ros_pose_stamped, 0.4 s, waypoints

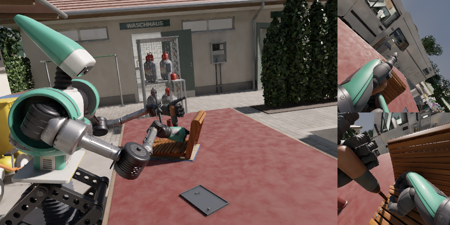R 545 243 72, 16 80 -57, 98 -19 0, 13, tips 17 27 106, 18 67 108, 7 43 75, -10 40 66, -22 39 59. L 556 213 224, 17 -99 2, -99 -17 1, 0, tips 66 -95 79, 23 -49 60, 5 -50 64, -12 -46 70, -29 -45 70. Base. Camera 361 -936 481, 11 97 -22, 99 -14 -9
right_pose: {position: {x: 0.5449, y: 0.2430, z: 0.0720}, orientation: {x: -0.685, y: -0.563, z: -0.357, w: 0.294}}
right_gripper: {position: 0.0128}
right_thumb: {thumb_x: 0.0174, thumb_y: 0.0273, thumb_z: 0.1062}
right_index: {index_x: 0.0175, index_y: 0.0669, index_z: 0.1078}
right_middle: {middle_x: 0.0067, middle_y: 0.0434, middle_z: 0.0747}
right_ring: {ring_x: -0.0099, ring_y: 0.0401, ring_z: 0.0659}
right_little: {little_x: -0.0216, little_y: 0.0391, little_z: 0.0594}
left_pose: {position: {x: 0.5555, y: 0.2130, z: 0.2243}, orientation: {x: 0.537, y: -0.448, z: 0.543, w: 0.465}}
left_gripper: {position: 0.0000}
left_thumb: {thumb_x: 0.0657, thumb_y: -0.0951, thumb_z: 0.0794}
left_index: {index_x: 0.0233, index_y: -0.0490, index_z: 0.0598}
left_middle: {middle_x: 0.0047, middle_y: -0.0505, middle_z: 0.0640}
left_ring: {ring_x: -0.0119, ring_y: -0.0457, ring_z: 0.0702}
left_little: {little_x: -0.0289, little_y: -0.0449, little_z: 0.0698}
base: {forward: 0.0000, left: 0.0000, turn_left: 0.000}

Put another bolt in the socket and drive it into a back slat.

right_pose: {position: {x: 0.5453, y: 0.2423, z: 0.0720}, orientation: {x: -0.685, y: -0.563, z: -0.357, w: 0.294}}
right_gripper: {position: 0.0127}
right_thumb: {thumb_x: 0.0177, thumb_y: 0.0274, thumb_z: 0.1065}
right_middle: {middle_x: 0.0066, middle_y: 0.0434, middle_z: 0.0747}
right_ring: {ring_x: -0.0099, ring_y: 0.0401, ring_z: 0.0658}
right_little: {little_x: -0.0215, little_y: 0.0390, little_z: 0.0594}
left_pose: {position: {x: 0.5552, y: 0.2081, z: 0.2209}, orientation: {x: 0.535, y: -0.441, z: 0.549, w: 0.467}}
left_gripper: {position: 0.0002}
left_thumb: {thumb_x: 0.0639, thumb_y: -0.0962, thumb_z: 0.0797}
left_index: {index_x: 0.0233, index_y: -0.0490, index_z: 0.0568}
left_middle: {middle_x: 0.0047, middle_y: -0.0507, middle_z: 0.0616}
left_ring: {ring_x: -0.0119, ring_y: -0.0456, ring_z: 0.0685}
left_little: {little_x: -0.0290, little_y: -0.0449, little_z: 0.0688}
